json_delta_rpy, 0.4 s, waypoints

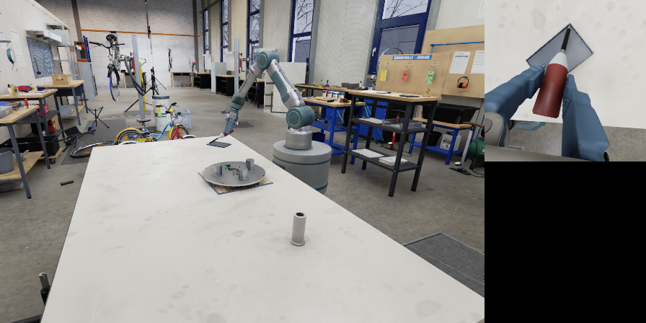R 304 -493 74, 40 11 -91, -25 -94 -22, 37. Base. Camera 941 1300 530, -37 -87 -33, -92 39 1

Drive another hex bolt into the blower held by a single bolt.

{"arm": {"position": {"x": 4.5, "y": -0.8, "z": -2.0}, "rotation": {"roll": 0.1, "pitch": -0.1, "yaw": 0.0}, "grip": 0.31}}
